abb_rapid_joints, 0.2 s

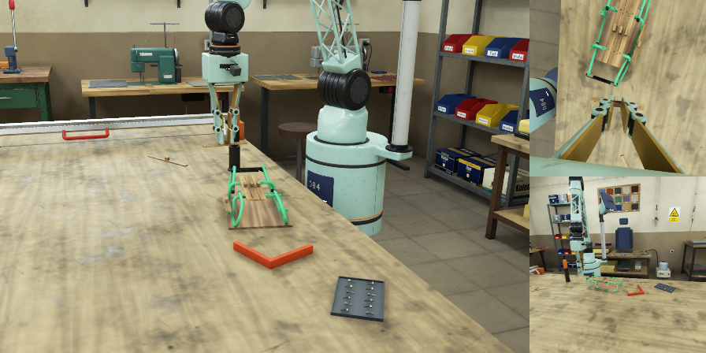R joints 3 15 133 -2 31 -69, 526 -30 177, -1 -2 -100, 93 -38 0, 17. Torso joints 9. Base. Camera 1497 1235 547, -64 -71 -30, -75 66 1
MoveAbsJ [3.2,15.3,133.3,-1.8,31.4,-69.5], vmax, fine, tool0;
g_MoveTo 16.6;
Set_torso [9.5];
Set_base [0.0,0.0,0.0];

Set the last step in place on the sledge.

MoveAbsJ [0.5,15.5,134.1,-1.0,30.3,-76.5], vmax, fine, tool0;
g_MoveTo 9.7;
